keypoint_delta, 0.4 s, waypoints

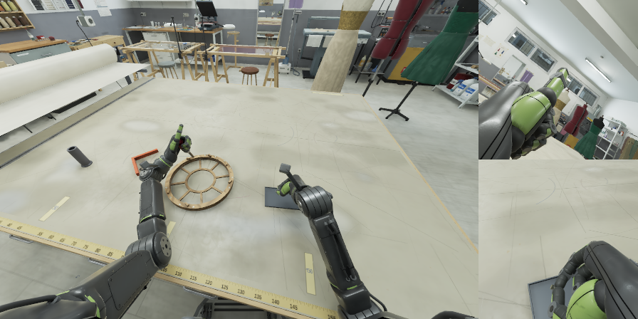R 152 511 351, -46 83 32, 65 7 76, 0, tips 18 41 106, 19 53 107, 7 45 62, -10 43 56, -22 42 51. L -174 406 512, 97 -7 21, 22 52 -82, 0, tips 65 -95 79, 23 -33 63, 5 -30 62, -11 -29 63, -29 -45 75. Base. Head 0 45. Camera 1365, 0 71 70, 100 0 0

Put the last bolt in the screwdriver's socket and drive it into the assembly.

R474518491426429500419432504t501506497i501494497m500499501r500500500l501499501 L531440485501484466505489469t499499500i500497497m500495495r499496495l500500499 B500500500
